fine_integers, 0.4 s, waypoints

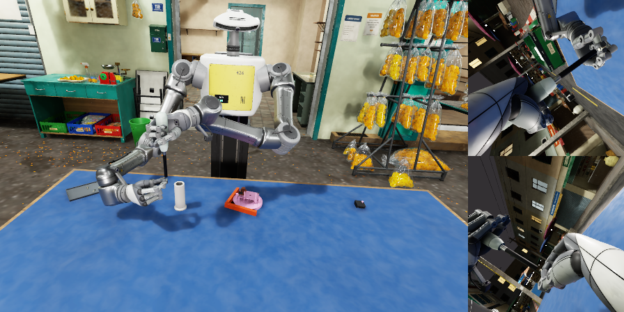R 668 -183 176, -31 91 27, 95 28 13, 0, tips 19 45 122, 20 56 123, 7 49 68, -11 47 60. L 729 -189 340, 99 -12 -11, 14 98 14, 0, tips 18 -47 133, 18 -60 134, 6 -44 82, -10 -40 77. Base. Camera 1391 39 628, -90 -1 -43, -3 100 5
66848,-18283,17567,-7316,-11819,-11678,0,1874,4485,12189,1970,5596,12279,696,4898,6787,-1066,4693,6015,72883,-18896,33952,2205,16696,111,0,1803,-4690,13313,1759,-5976,13423,648,-4388,8187,-1028,-3979,7743,0,0,0

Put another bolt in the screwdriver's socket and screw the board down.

66824,-18364,17724,-7328,-11802,-11545,0,1775,4987,11988,2002,5317,12177,693,4909,6795,-1065,4698,6014,72858,-18894,33998,2209,16748,107,0,1794,-4991,13223,1799,-5625,13299,652,-4479,7735,-1038,-4295,7031,-2,-3,1
